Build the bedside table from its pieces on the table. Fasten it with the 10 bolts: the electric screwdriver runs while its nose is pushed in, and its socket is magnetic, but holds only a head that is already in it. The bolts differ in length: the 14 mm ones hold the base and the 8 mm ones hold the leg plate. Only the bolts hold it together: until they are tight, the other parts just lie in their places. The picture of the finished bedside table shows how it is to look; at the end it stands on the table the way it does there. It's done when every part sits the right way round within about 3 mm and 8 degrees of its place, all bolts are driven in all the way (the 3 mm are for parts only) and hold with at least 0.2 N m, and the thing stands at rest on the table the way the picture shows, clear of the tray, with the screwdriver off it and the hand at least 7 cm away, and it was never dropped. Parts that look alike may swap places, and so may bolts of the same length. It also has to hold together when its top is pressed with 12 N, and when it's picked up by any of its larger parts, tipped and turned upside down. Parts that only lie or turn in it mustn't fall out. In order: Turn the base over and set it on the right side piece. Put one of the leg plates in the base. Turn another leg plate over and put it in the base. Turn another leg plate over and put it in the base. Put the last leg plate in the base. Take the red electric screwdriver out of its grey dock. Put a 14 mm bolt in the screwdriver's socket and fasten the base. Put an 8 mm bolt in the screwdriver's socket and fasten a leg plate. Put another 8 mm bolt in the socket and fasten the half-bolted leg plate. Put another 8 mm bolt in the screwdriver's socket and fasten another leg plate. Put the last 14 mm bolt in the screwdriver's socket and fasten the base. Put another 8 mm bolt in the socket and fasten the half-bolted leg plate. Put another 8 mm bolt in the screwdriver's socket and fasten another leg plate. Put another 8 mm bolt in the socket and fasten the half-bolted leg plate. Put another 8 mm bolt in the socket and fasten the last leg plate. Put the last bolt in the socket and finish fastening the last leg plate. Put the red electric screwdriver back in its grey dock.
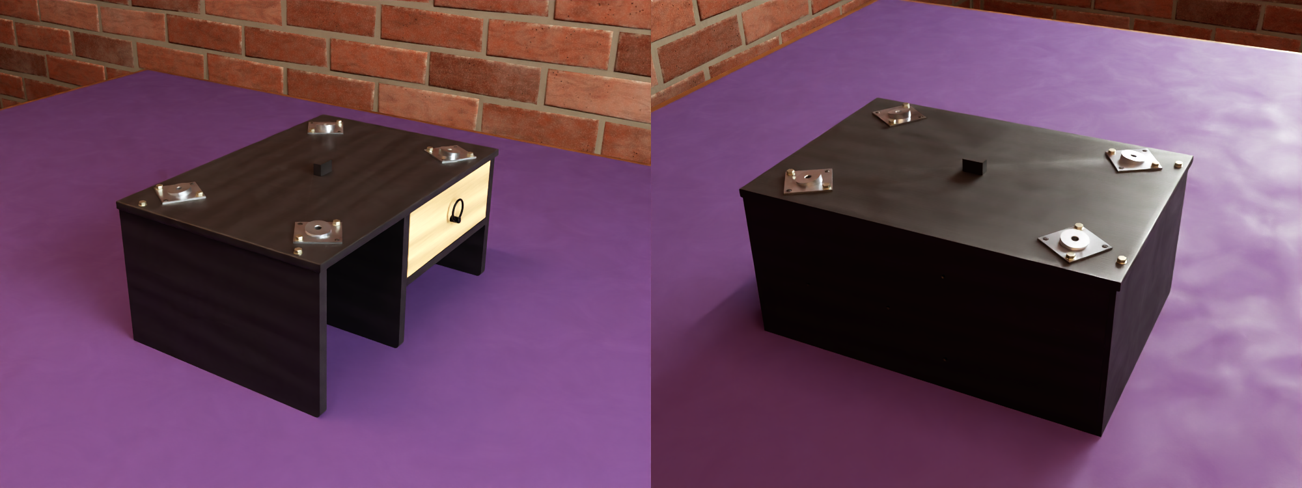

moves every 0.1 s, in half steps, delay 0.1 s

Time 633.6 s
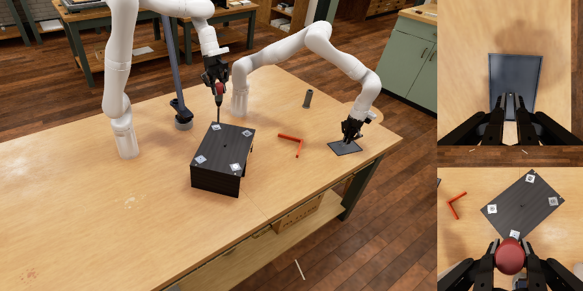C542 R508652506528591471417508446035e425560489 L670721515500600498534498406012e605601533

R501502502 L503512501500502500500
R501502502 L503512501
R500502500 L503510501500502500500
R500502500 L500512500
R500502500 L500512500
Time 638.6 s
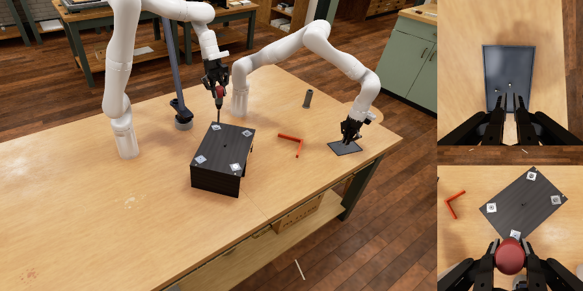C542 R508656506528591470417508445035e427561489 L667718512500600498533498405011e602599531

hold
R500510500
R500508500
hold
R498508501
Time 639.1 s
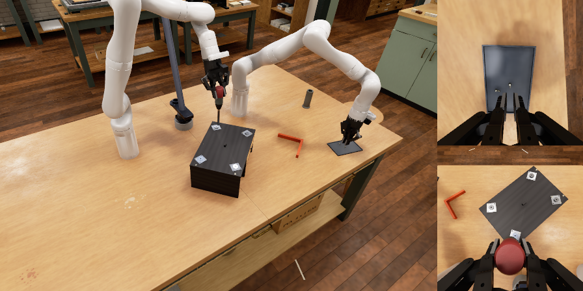C542 R508656506528591470417508445035e427561489 L667718512500600498533499405011e602599531

hold
hold
R500510500
hold
hold
hold
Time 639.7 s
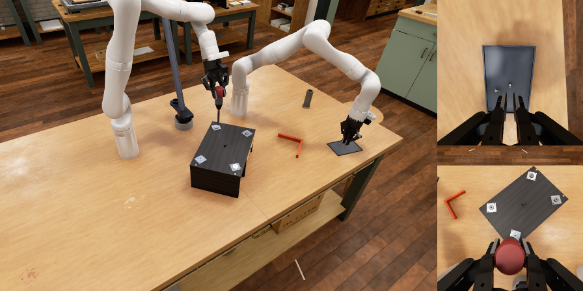C542 R508657506528591470417508445035e427561489 L667718512500600498533499405011e602600531

hold
hold
R500510500
hold
hold
R500512500
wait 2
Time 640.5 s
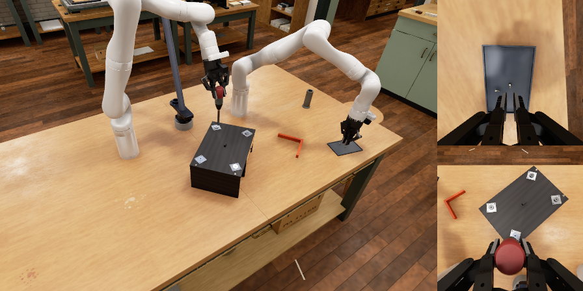C542 R508657506528591470417508445035e427561489 L667718512500600498533499405011e602599531

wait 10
Re510504490 Le504496511
hold
R500512500
L497500499
hold
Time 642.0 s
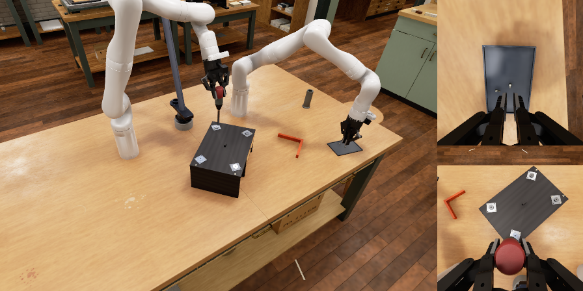C542 R508657506528591470417508445035e428561488 L667718512500600498533498405011e603599533

hold
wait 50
L500502500
L502514499500496500500
L502528499500492500500
L500532500
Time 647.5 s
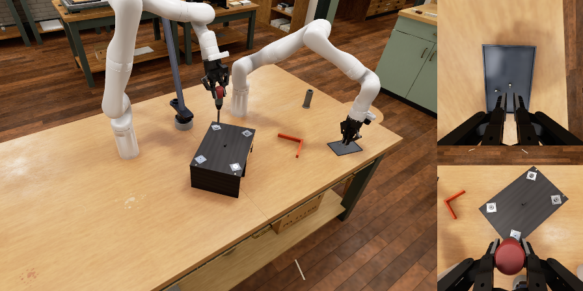C542 R508657506528591470417508446035e428561488 L667720512500600499534499406011e604601532

L500522500499498498500
L500514500
L500512500
L500506500
L500502500
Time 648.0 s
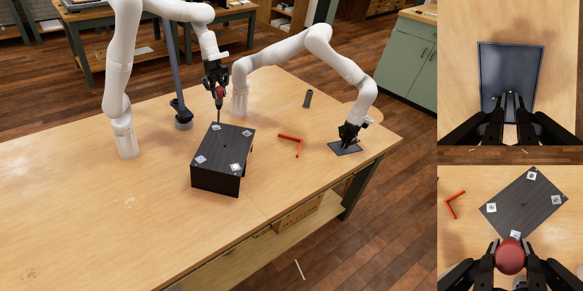C542 R508657506528591470417508446035e428561488 L667725512501600498536498407011e605602531

hold
L500500500500500500496
hold
hold
hold
hold
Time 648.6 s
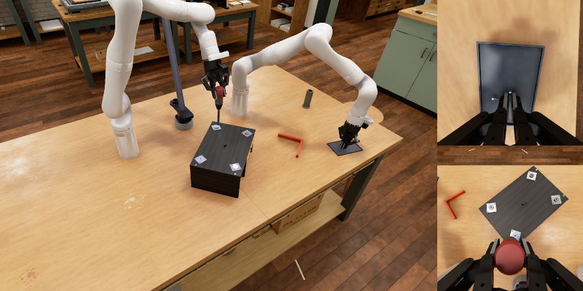C542 R508657506528591470417508446035e428561488 L667725512501600498536498407004e605602531

L500502500
hold
hold
L500504500
hold
L500506500
L500506500500500500497
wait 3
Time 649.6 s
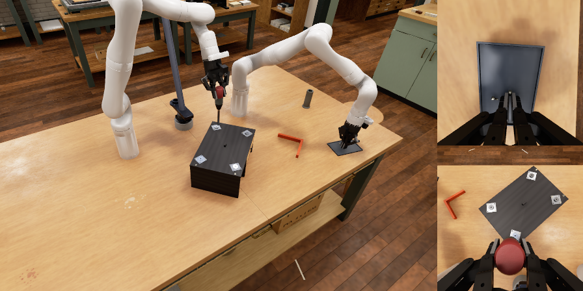C542 R508657506528591470417508446035e428561488 L667725512501600498536498407002e605602531

hold
hold
hold
hold
hold
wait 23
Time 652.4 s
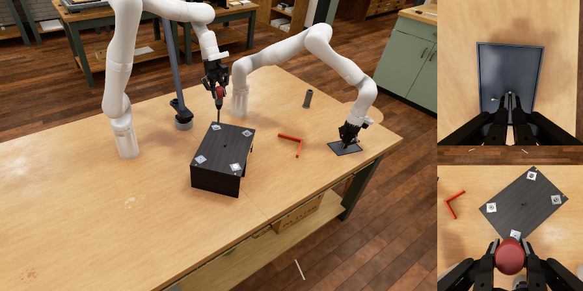C542 R508657506528591470417508446035e428561488 L667725512501600498536498407002e605602531

hold
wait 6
R500510500 L497502499
R500502500 L497486499
R498490501 L497464499499502503500
R498476501 L493434495499510503500
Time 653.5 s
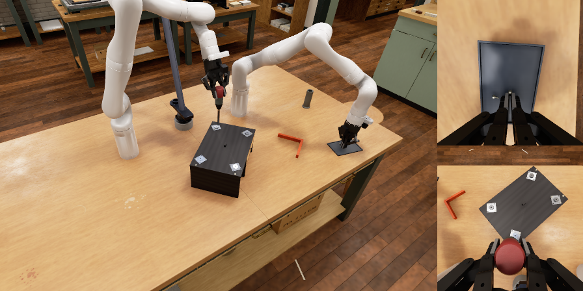C542 R508656506528591470417508445035e428561488 L667720512500600498535498406002e604601532

R501464497 L479422491499520507500
R510442490 L455432482497540515500e494470531
R522442478 L441450481496558521500
R541452458 L432468477496566525500
R556472436 L430474470496568525500
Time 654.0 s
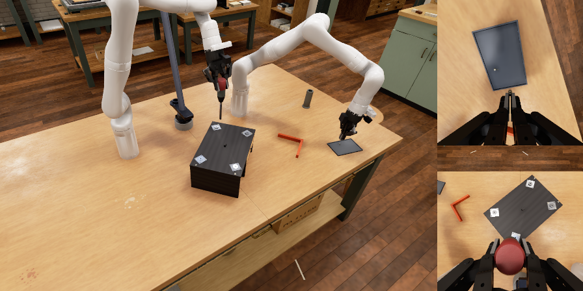C542 R513644502528591471417508445035e426561487 L656707506486599498496497400002e602594538

R569484422 L425482473495570528500
R572482425 L424484476495572528500
R572482425 L424486476491570528500e521522500
R574484424 L427488472484564529500
R571486427 L432490477480560530500
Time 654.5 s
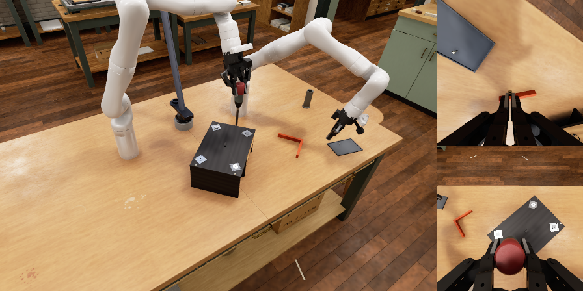C542 R532639481527592471416508446035e438566480 L637703496464593506440482422002e606598538

R567490432 L431488475477560532500
R552504445 L429488476477560532500
R531522469 L429486476475560533500
R515524489 L425488473472560532500
R504512500 L426488475470558533500
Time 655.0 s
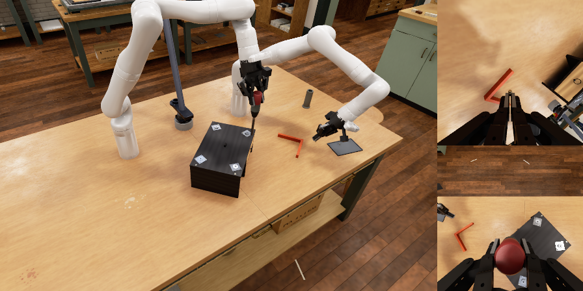C542 R543642470528592471416508446035e447571476 L617700487444582512419449473002e610605536

L426488475467556535500
L429486476463552537500
L431484475459550537500
L430482470457548538500
L425484469455548539500
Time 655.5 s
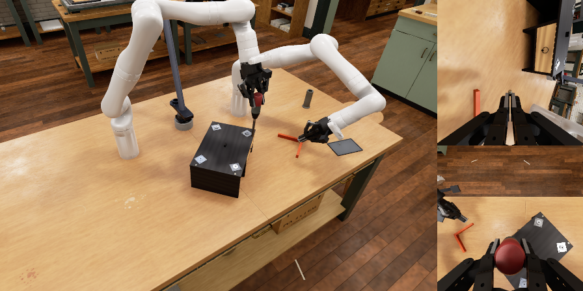C542 R543642470528591471417508446035e447570476 L597696479428567517440427533002e615614533

L421488471454548540500
L423488470452546541500
L422486473447542541500
L422484475446536542500
L426482475446530542500
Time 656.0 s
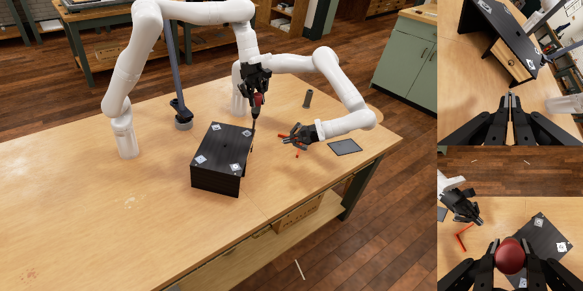C542 R543642470528591471417508446035e447570476 L574690472414545523494446584002e618627528

L426484475446528542500
L426482475443528541500
L427484477445528540500
L426492487457522534500
L425502497470514524500
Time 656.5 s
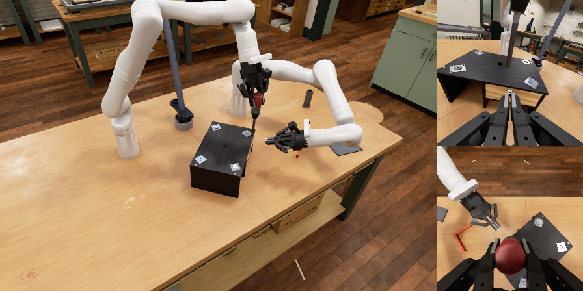C542 R543642470528591471417508445035e447570476 L554686468408526528527493596002e619641523

L437506503483508514500
L456508507
L475508505498500501500
hold
hold
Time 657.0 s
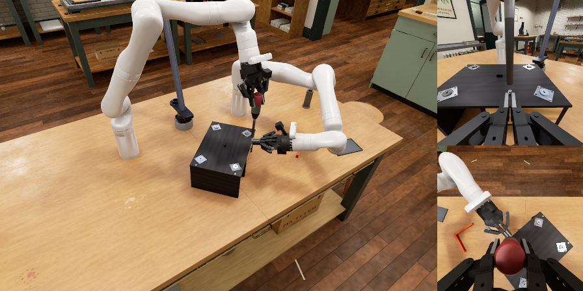C542 R543642470528591471417508446035e447570476 L546687469407524529530500595002e619643522

hold
hold
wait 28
R500502500 L500502500
R500518500 L498514501
R500536500 L498528501
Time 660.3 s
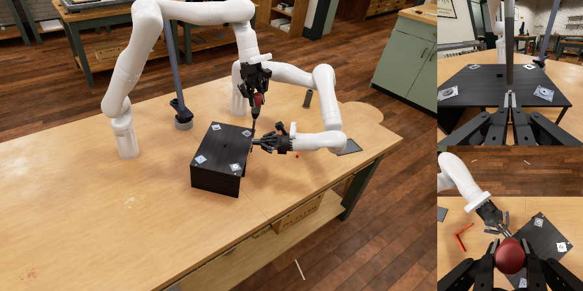C542 R543644470528591471417508446035e447571476 L546688469407524528529500596002e619643522

R500544500 L498534501
R498538501 L500530500
R498528501 L500520500
R500522500 L498514501
R500514500
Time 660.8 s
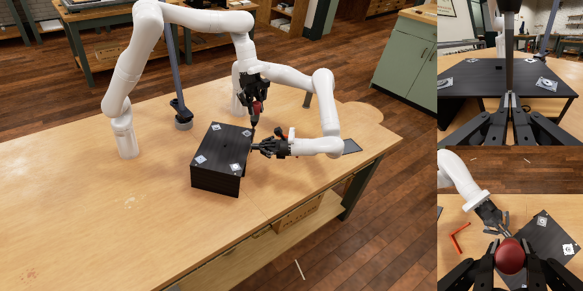C542 R543653470528591471417508446035e448571475 L546695469407524529529500596002e619648521

R498508501 L500502500
R498506501
R500510500
R500512500
R500514500
